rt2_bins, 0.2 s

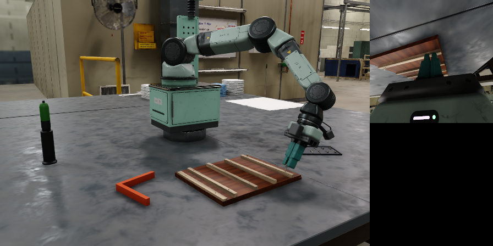R 569 42 48, -3 -47 -88, 100 -7 1, 6. Camera 1164 -663 371, -85 48 -22, 50 87 0

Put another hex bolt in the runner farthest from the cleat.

0 129 128 127 128 128 128 255
